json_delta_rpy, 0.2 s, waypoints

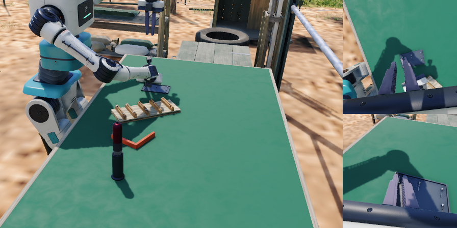R 407 188 781, -20 79 -58, 98 19 -8, 11. L 400 261 1046, 0 0 -100, 100 -10 0, 18. Base. Camera 729 -1654 1598, -9 88 -47, 99 13 6

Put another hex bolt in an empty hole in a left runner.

{"right": {"position": {"x": -1.8, "y": 0.0, "z": -1.9}, "rotation": {"roll": 0.9, "pitch": -4.8, "yaw": 0.0}}, "left": {"position": {"x": -0.1, "y": -0.7, "z": -0.3}, "rotation": {"roll": -0.2, "pitch": 0.1, "yaw": -0.9}}, "base": {"forward": 0.1, "left": 0.0, "turn_left": -0.1}}
